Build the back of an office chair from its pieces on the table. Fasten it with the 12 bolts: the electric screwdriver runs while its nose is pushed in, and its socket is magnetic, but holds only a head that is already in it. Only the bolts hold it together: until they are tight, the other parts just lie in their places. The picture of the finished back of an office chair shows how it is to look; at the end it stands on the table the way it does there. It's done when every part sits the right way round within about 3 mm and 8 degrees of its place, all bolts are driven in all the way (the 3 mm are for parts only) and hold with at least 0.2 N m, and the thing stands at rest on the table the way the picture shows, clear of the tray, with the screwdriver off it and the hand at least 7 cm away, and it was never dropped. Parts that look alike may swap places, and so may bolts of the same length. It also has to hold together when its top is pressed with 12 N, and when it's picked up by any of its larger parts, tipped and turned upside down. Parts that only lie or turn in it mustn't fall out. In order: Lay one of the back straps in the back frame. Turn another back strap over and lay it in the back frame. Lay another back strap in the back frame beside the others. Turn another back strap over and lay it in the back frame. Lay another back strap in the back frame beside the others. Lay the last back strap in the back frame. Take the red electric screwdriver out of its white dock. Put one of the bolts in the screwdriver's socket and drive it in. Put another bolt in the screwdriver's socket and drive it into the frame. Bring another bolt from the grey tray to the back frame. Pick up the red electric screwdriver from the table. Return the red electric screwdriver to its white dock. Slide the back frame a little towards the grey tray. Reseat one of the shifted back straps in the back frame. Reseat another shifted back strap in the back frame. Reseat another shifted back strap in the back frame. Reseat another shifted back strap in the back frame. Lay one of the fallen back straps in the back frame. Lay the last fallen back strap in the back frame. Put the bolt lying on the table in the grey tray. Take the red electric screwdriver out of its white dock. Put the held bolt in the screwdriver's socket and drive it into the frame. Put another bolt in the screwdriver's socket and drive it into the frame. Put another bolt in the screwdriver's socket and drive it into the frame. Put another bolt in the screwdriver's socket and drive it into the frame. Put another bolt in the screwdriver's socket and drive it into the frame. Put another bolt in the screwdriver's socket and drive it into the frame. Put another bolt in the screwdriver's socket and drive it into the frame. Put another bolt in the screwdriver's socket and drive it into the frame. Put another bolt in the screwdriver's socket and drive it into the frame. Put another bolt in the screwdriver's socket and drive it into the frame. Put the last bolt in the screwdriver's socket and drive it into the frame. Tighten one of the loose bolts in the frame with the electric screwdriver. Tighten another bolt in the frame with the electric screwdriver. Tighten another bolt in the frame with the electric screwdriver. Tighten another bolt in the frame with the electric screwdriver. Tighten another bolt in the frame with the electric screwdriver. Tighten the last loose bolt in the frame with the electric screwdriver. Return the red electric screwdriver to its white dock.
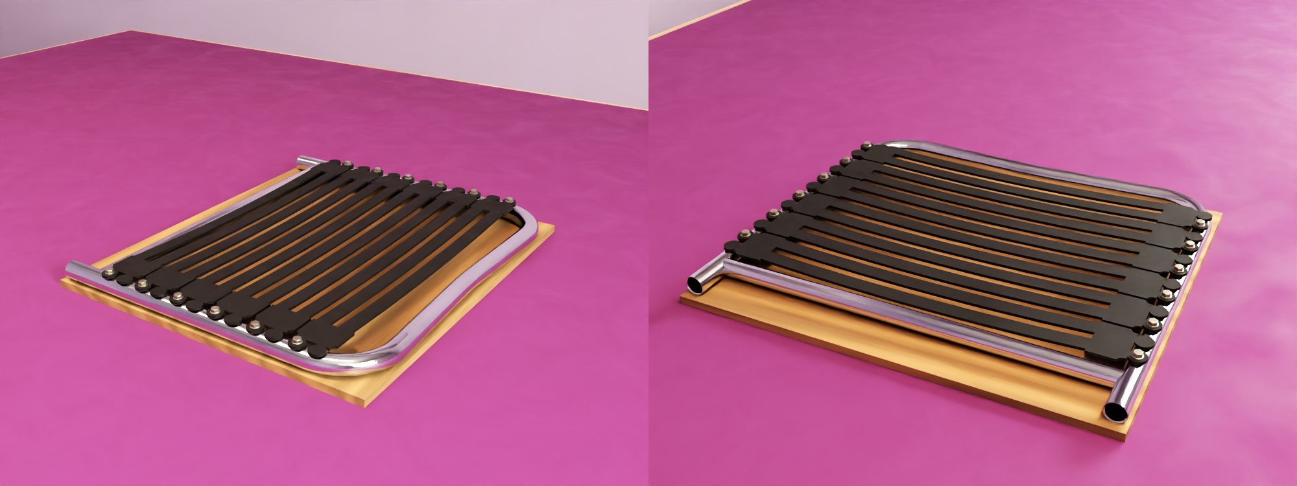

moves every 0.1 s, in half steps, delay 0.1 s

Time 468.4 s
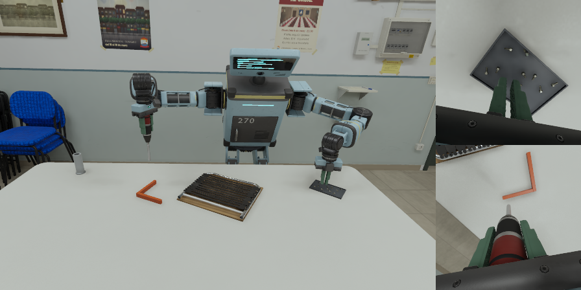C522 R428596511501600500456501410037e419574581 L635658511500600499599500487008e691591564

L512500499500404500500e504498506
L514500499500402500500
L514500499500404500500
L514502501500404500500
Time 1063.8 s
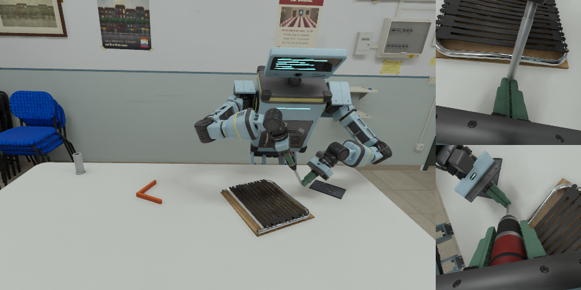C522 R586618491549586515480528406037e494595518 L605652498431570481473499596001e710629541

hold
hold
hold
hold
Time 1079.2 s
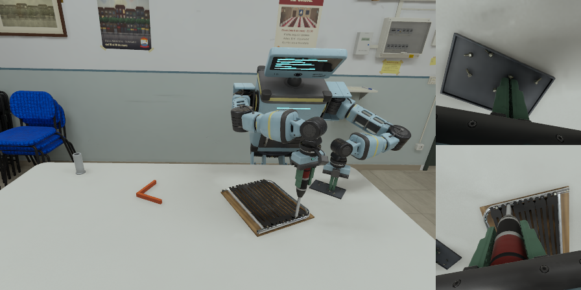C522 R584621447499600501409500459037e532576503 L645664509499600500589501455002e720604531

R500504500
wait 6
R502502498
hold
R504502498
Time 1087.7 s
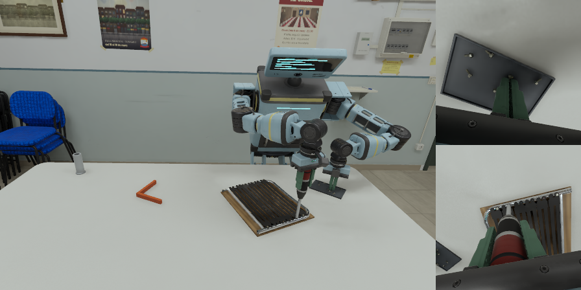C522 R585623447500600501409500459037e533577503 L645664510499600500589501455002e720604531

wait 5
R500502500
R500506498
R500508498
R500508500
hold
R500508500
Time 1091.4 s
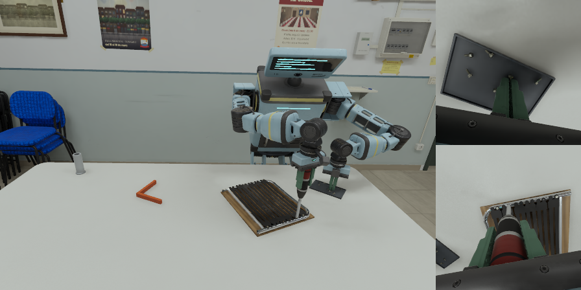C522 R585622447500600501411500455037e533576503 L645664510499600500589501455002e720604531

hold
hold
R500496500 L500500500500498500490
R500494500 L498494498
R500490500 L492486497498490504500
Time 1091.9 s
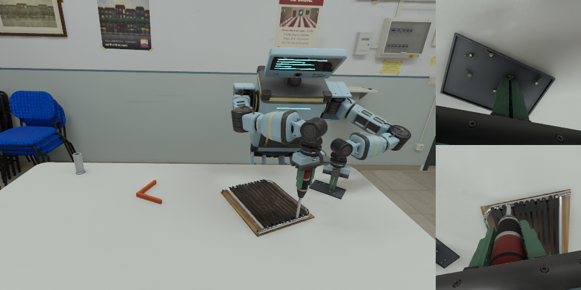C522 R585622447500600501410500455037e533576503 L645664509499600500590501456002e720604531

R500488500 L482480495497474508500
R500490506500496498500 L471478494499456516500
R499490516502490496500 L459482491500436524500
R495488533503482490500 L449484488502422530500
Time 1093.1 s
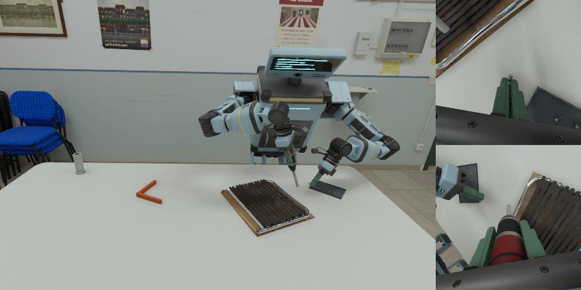C522 R582612482539592510462526411037e499586513 L615655501447584485526533591002e715620537

R510508545497478482500 L451490486541438541500
R510512527497486488500 L461494489535452533500
R509514513 L473496492524466522500
R506510506 L486496495513480513500
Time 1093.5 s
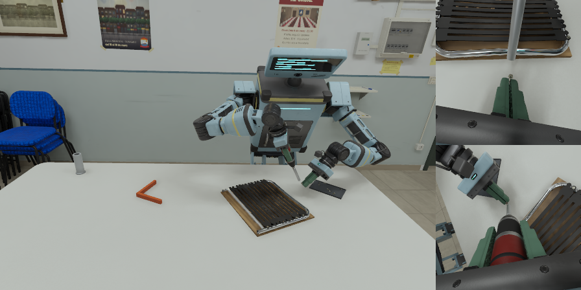C522 R584614491548586514479527406037e493592518 L606653498433572481478505597002e710630542

R504504502 L494498498
hold
L500498502
hold
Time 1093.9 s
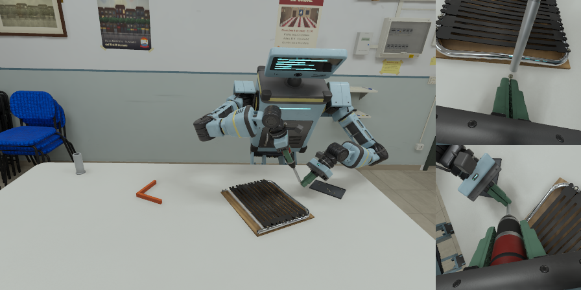C522 R584615491548586514479527406037e493593518 L604653497431570480472500596002e709632543

hold
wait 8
R500500500
R502502502
R504506504
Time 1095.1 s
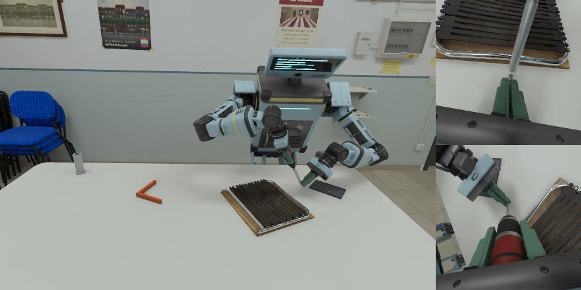C522 R584615491548586514479527406037e493593518 L604652498431570480472501596002e709632543

R504508502
R502506502
R502504502
R502502500506510502500 L500500500
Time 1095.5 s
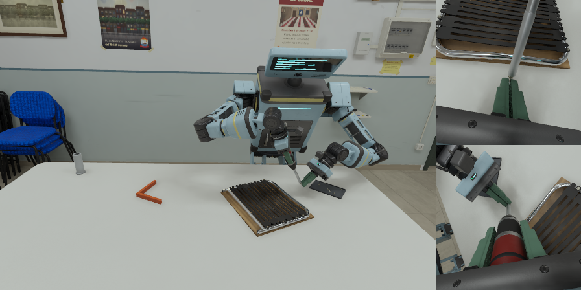C522 R585617492548586514479527406037e493594518 L604652498431570480472501596002e709632543

R502500500523540506500e498490498
R502500498537566509500
R502500498543576511500
R500500498543578513500
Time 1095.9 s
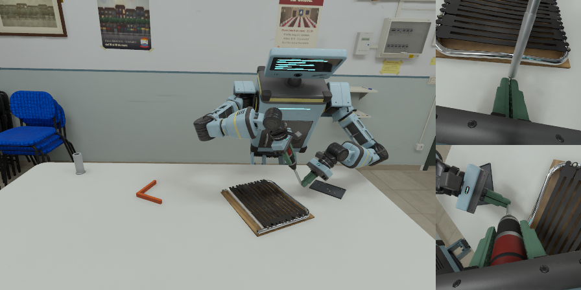C522 R585618491548586514447542426037e493592518 L604653498431570480472500596002e709632543

R500500498543578513500
R500500498543580511500
R500500498545580510500
R500500498545578510500
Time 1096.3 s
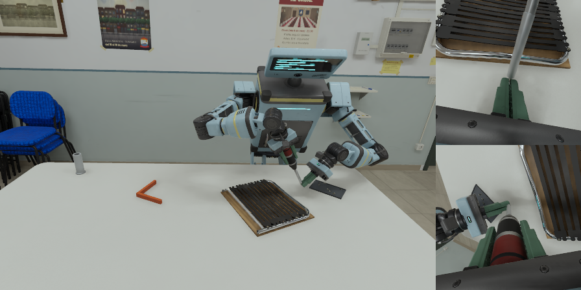C522 R585618491548586513415550486037e493591518 L604653498431570480472501596002e709632543

R498502500545578512500e494486502
R498502500533558509500 L500500500
R500500498498498500500
R502500498469446492500
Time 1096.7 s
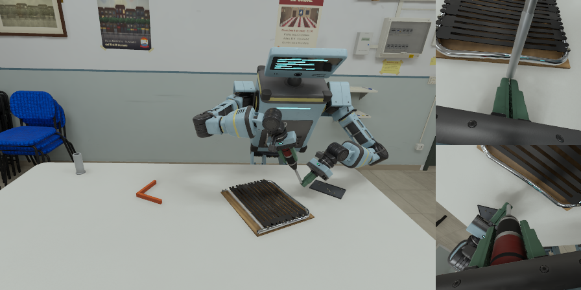C522 R584618491548586514417541537037e492588518 L604653498431570480472501596002e709632543

R502498498457424487500 L500498500
R502498498455420488500
R502498500455422488500
R502498502457422487500
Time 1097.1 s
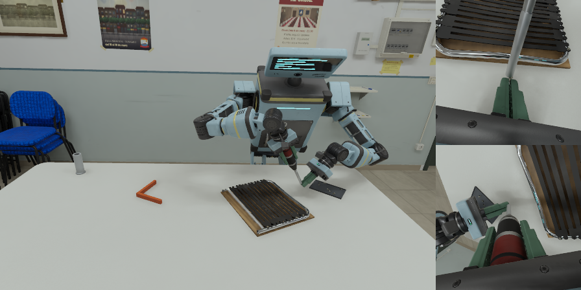C522 R585618490548586514418550473037e493591518 L604653498431570480472501596002e709632543

R500500506457422489500
R500500506455422490500
R500498506455422488500
R502498506467440491500
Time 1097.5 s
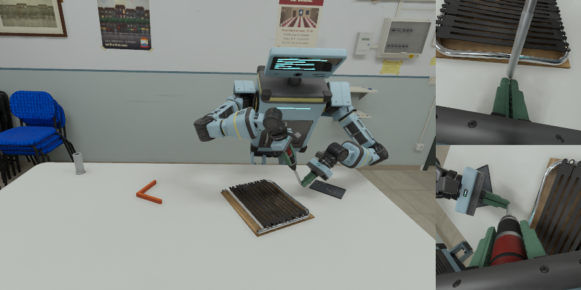C522 R585618491548587513456537418037e493593518 L604653498431570480472501596002e709632544

R502498502502500500500e498494498
R502498500533556507500
R500498498543576511500
R502498498543578511500
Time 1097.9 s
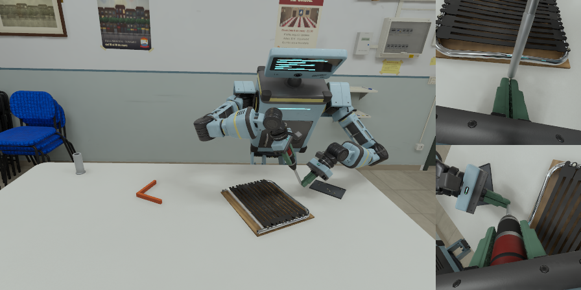C522 R585618491548587514447541426037e493592518 L604652498431570480472501596002e709632543

R500500496545580510500
R498500494545578510500
R496500496543578511500
R496498500543580511500
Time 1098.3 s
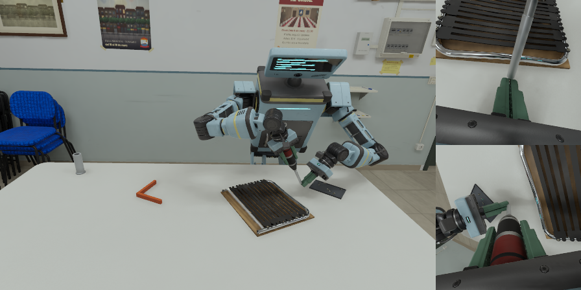C522 R585618490548587515415550485037e493591518 L604652498431570480472501596001e709632543

R496498500543580511500
R498498500537568509500e494486502
R500498500514530505500
R502498498496498498500
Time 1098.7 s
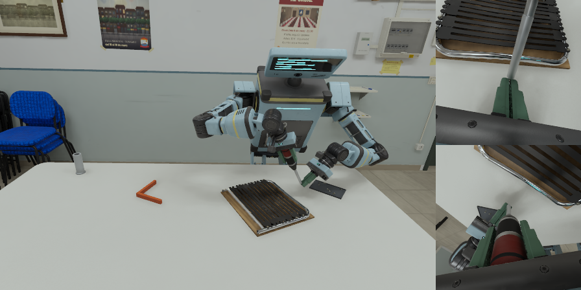C522 R584619491548586514418538543037e492589518 L604652498431570480472501596002e709632543

hold
R500498498498498498500
hold
hold
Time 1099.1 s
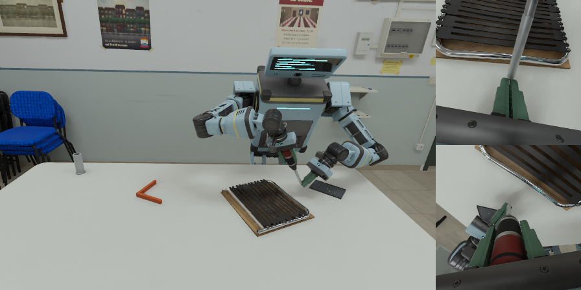C522 R584619491548586515417540539037e492589518 L604652498431570480472501596002e709632544

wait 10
L498502500502500500514
L498502500502500500508
R502496500
L502500500
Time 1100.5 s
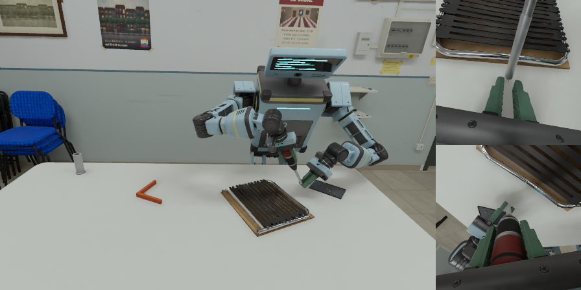C522 R584619491548586514417540539037e492589518 L604653498431570480472500596009e708632543

hold
R498494500
R494492500 L502502500
R486488505496496502500 L512506503506494498500
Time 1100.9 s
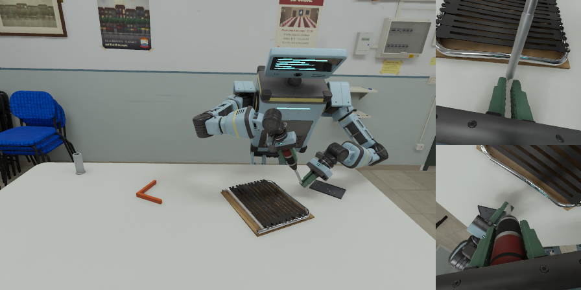C522 R584618491549586514417540539037e492589518 L604653498431570480472500596009e709632543

R479488512493490507500 L523506506513488493511
R470488522489480511500 L537506509527476484500
R461490535483472515500 L553506512540462477500
R452496550478462522500 L568504517548446470500
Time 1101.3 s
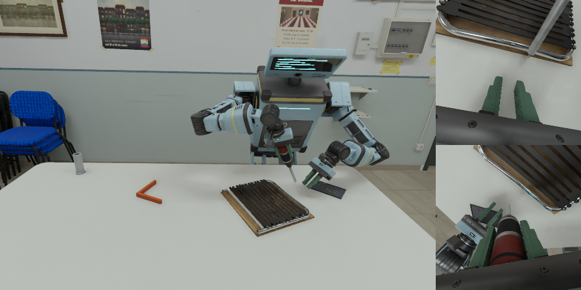C522 R578616494541590512411537527037e490587520 L611654499440578483459488590020e710631544

R443502563476454528500 L582500522549434464500
R439504567478450530500 L588504523547426458500
R439504563482450530500 L586510521541422457500
R444506555486454527500 L576512520533426457500e500474474
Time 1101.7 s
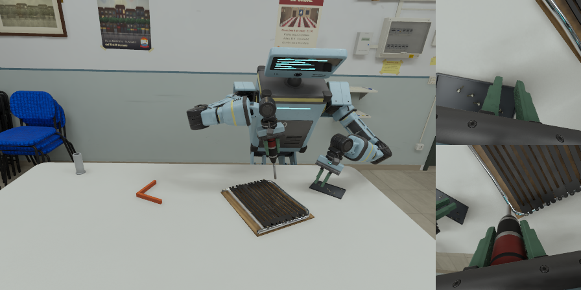C522 R566617507519598506403519488037e484582523 L629655504471595491416479550020e711628541

R457508544490460525500 L564512517523436462500e511454465
R470508530493470519500 L547510512514452471500e514456469
R483506519497482512500 L533508509508468479500e508468479
R491502511498490506500 L516504505505484490500
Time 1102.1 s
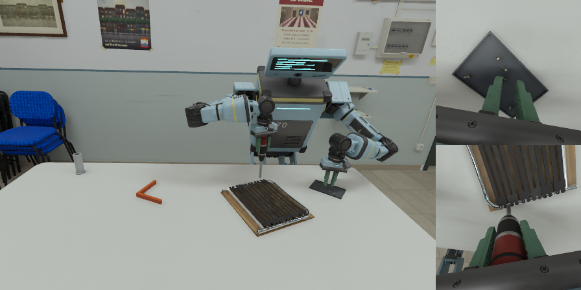C522 R558618516502600501408502462037e482580525 L641657508497600500400497508020e712621535

L506502502502496496500
hold
L498500500500500500500
hold
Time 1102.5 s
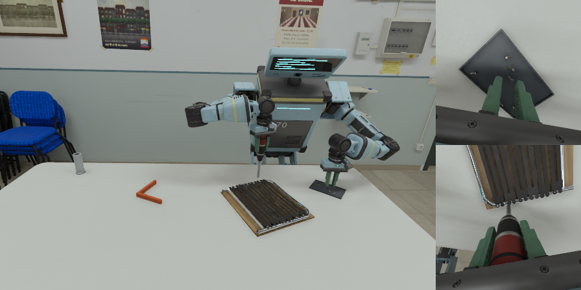C522 R557619517500600501409500459037e482580525 L642658509500600501400500503020e713619534

L500500500
hold
hold
hold
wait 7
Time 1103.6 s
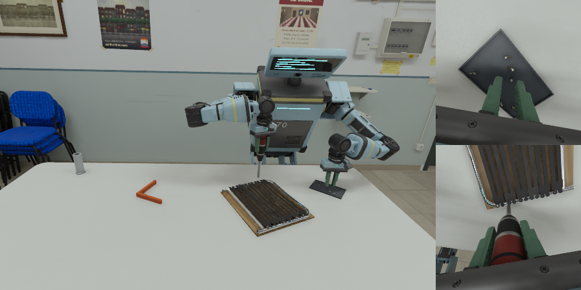C522 R557619517500600501409500459037e482580525 L642658509500600501400500503020e713619534

hold
hold
hold
hold
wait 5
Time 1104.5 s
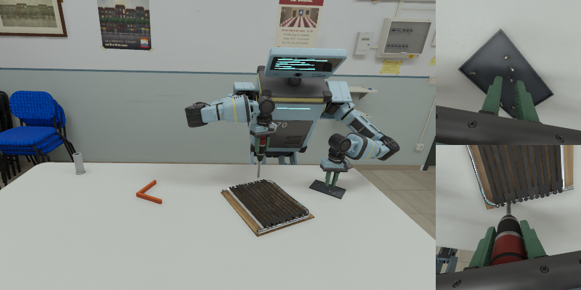C522 R557619517500600501409500459037e482580525 L642658509500600501400500503020e713619534

hold
hold
hold
hold
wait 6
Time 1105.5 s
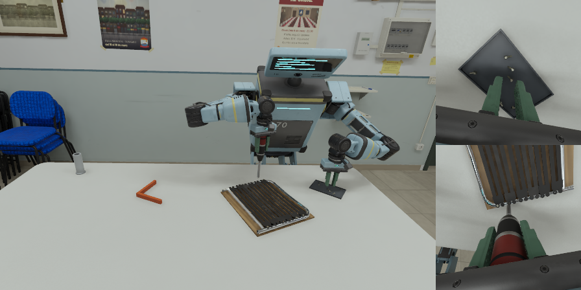C522 R557619517500600501409500459037e482580525 L642658509500600501400500503020e713619534

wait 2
L500504496e504490496
L499510490500498500500e505486492
L501516484500496500500e503486492
L501520482
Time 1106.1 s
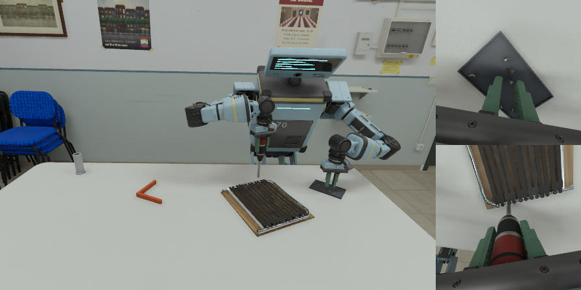C522 R557619517500600501409500459037e482580525 L642659507500600501400500502020e713618533

L501522484500498500500
L501522490500498500500
L502514496
hold
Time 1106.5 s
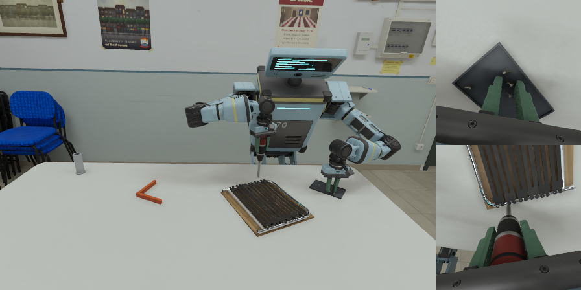C522 R557619517500600501409500459037e482580525 L642664504500600501400500500020e713618533

L500502500
L500502500
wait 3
L500502500500500500497
hold
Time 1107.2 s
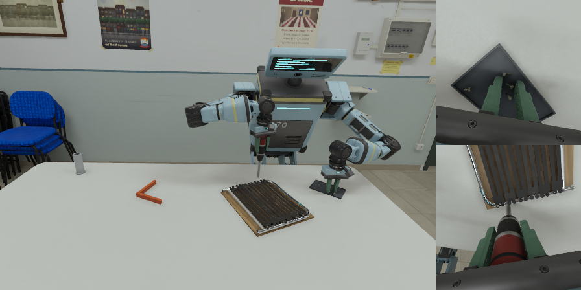C522 R557619517500600501409500459037e482580525 L642664504500600501400500500020e713618533

L500500500500500502497
hold
L500500500500500500497
hold
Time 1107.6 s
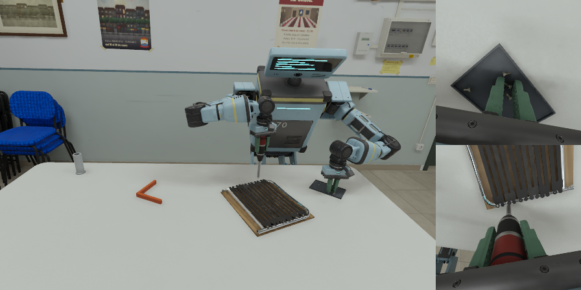C522 R557619517500600501409500459037e482580525 L642664504500600501400500500014e713618533

L500500500500500500497
hold
L500502500
hold
hold
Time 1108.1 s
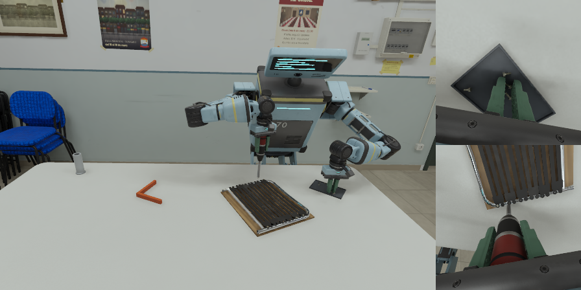C522 R557619517500600501409500459037e482580525 L642664504500600501400500500012e713618533

hold
hold
hold
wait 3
Le493520509
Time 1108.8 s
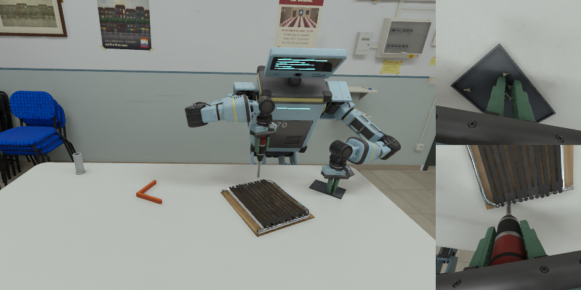C522 R557619517500600501409500459037e482580525 L642664504500600501400500500012e713618533

hold
L500498502
L502494502
L510490501
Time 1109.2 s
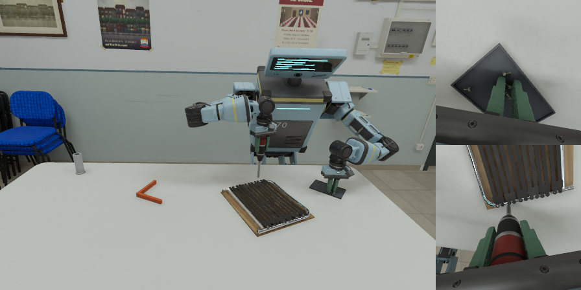C522 R557619517500600501409500459037e482580525 L642664504500600501400500500012e712620534

L520488500
L526492500
L524504502
L518512503
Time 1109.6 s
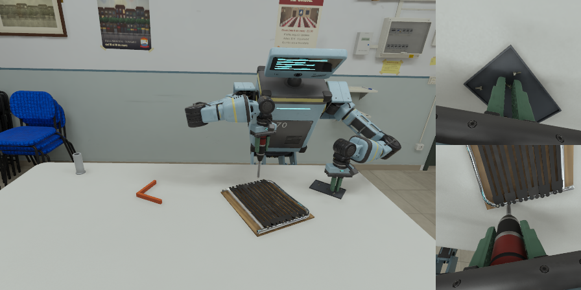C522 R557619517500600501409500459037e482580525 L647662504500600501400500500012e715619536

L508510499
L502506498
hold
hold
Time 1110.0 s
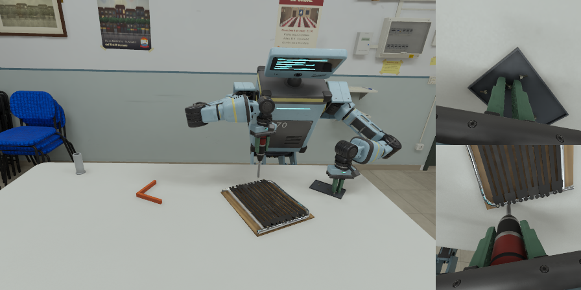C522 R557619517500600501409500459037e482580525 L648664504500600501400500500012e717618538

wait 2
L500500502500500500506
hold
L500500500
hold
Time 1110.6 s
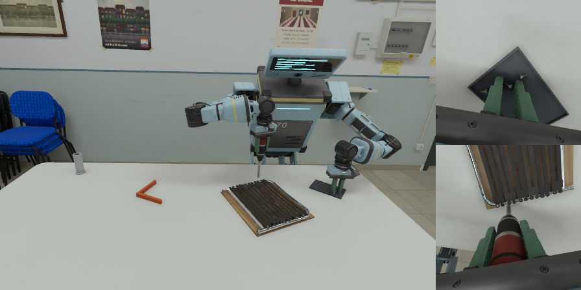C522 R557619517500600501409500459037e482580525 L648664504500600501400500500018e717619538

hold
L500496500500502500500
L500492500500506500491
L502486500500522500500
L504484500500544500500
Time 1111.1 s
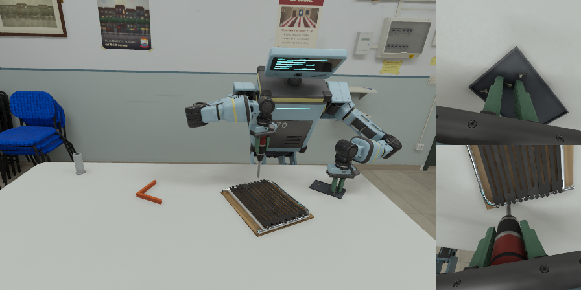C522 R557619517500600501409500459037e482580525 L648663504500600501400500505011e717618537

L506486500500568500500
L508490499500586500500
L510492497500594500500
L510492497500596500500
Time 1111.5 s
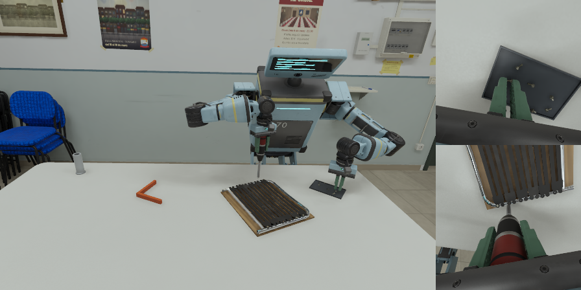C522 R557619517500600501409500459037e482580525 L650660504501600501417500556007e719614536

L510492497500598500500
L510492497500598500500
L508492497500594500500
L508492497500590500500
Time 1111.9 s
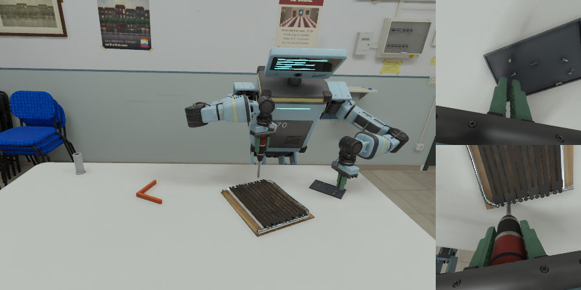C522 R557619517500600501409500459037e482580525 L652658503501600500478500597007e721609535

L506496498500570500500
L504498498500548500500
L502498500500526500500e504488498
L502498500500510500500
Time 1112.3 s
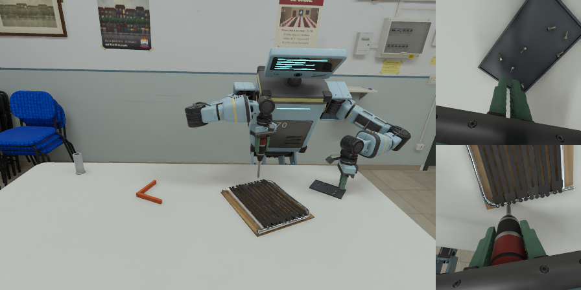C522 R557619517500600501409500459037e482580525 L653657502501600499524501597007e723606535

hold
hold
hold
hold
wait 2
